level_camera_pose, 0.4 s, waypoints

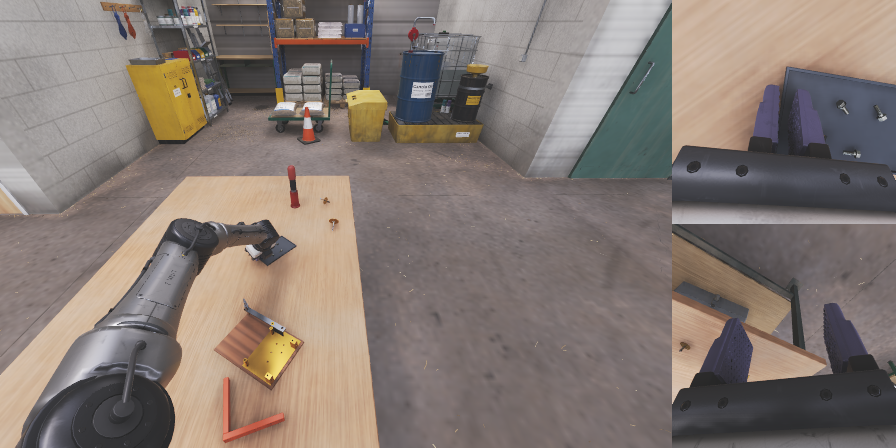R 375 456 -164, 0 100 0, 70 0 -72, 66. L -302 710 732, -38 87 33, 66 0 75, 13. Base. Head 61 38. Camera 735, 0 61 79, 100 0 0
R594614209500600500570500428066 L424678433462587533566500575013 B500500500 E500500

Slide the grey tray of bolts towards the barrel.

L425678433
